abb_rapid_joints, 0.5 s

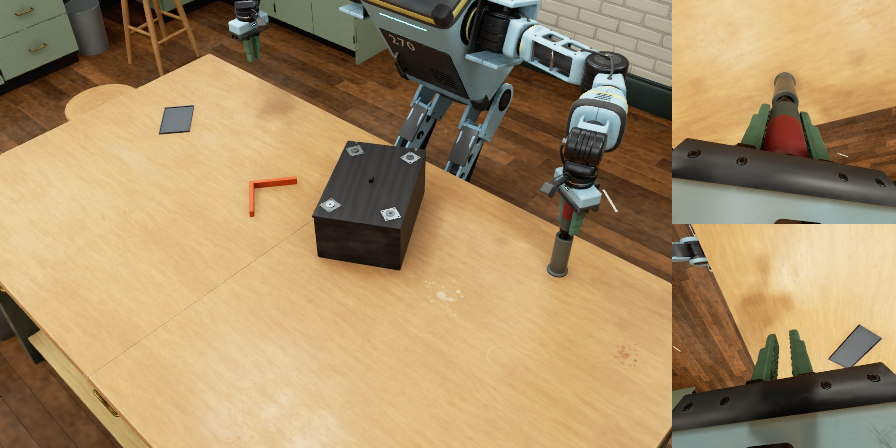R joints 127 69 -82 116 -82 102 -42, 441 -349 215, 1 0 -100, 100 0 1, 16. L joints 136 84 -104 68 -89 92 -46, 417 697 150, -1 0 -100, -50 -87 0, 36. Torso joints 365. Base. Camera 1554 1186 1210, -50 -55 -67, -70 71 -6
T_ROB_R: MoveAbsJ [127.0,69.0,-82.2,115.9,-81.6,101.5,-42.1], vmax, fine, tool0;
T_ROB_R: g_MoveTo 15.6;
T_ROB_L: MoveAbsJ [135.7,84.5,-103.7,68.1,-89.4,92.4,-46.3], vmax, fine, tool0;
T_ROB_L: g_MoveTo 35.9;
Set_torso [364.6];
Set_base [0.0,0.0,0.0];

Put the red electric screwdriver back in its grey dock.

T_ROB_L: MoveAbsJ [134.9,85.0,-103.8,69.0,-89.2,90.9,-46.0], vmax, fine, tool0;
T_ROB_L: g_MoveTo 0.9;
